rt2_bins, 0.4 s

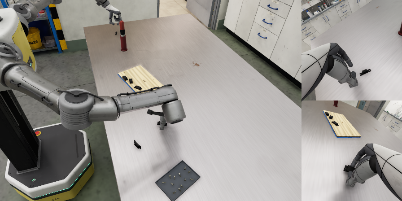R 668 -422 12, -18 11 -98, 51 86 0, 5, tips 17 36 122, 19 66 123, 7 49 68, -12 47 60. L 656 626 61, -6 -19 -98, -95 31 0, 7, tips 17 -34 122, 18 -68 124, 7 -47 80, -11 -44 72. Base. Camera 406 -1070 794, 22 70 -67, 95 -30 0

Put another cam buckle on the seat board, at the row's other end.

0 123 157 154 128 127 200 255 128 128 128 128 128 128 128 128 128 128 128 128 128 128 128 128 128 128 237 128 128 128 128 128 128 128 128 128 128 128 128 128 128 128
